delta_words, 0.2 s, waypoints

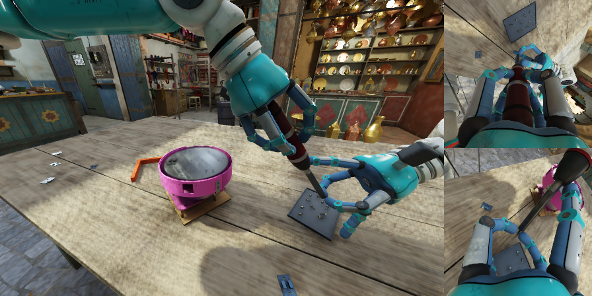R 186 201 207, -84 54 0, 11 17 98, 7, tips 0 -11 111, 85 0 117, 0 10 111, -88 0 115. L 102 87 212, 61 80 -2, 29 -20 94, 22, tips 0 17 123, 18 0 122, 0 -18 122, -18 0 122. Base. Head 7 25. Camera 322, 0 42 91, 100 0 0

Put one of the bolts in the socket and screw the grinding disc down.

R right 0 open 1t500500500i511500492m500500500r496500497 L up 1 close 15t499478487i468496476m496535474r536496472 B500500500
